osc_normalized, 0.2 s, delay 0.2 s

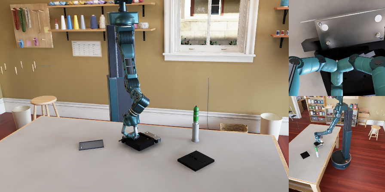R 502 -70 809, 0 0 -100, 21 98 0, 0, tips 0 -8 137, 7 4 137, -7 4 137. Base. Camera 1959 -369 1548, -92 24 -30, 26 96 -3

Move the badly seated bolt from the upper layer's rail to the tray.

[0.000, 0.000, 0.013, 0.000, 0.000, 0.000, 1.00, 0.000, -0.006, 0.006, 0.006, 0.006, 0.001, -0.006, 0.000, 0.001, 0.000, 0.000, 0.000]
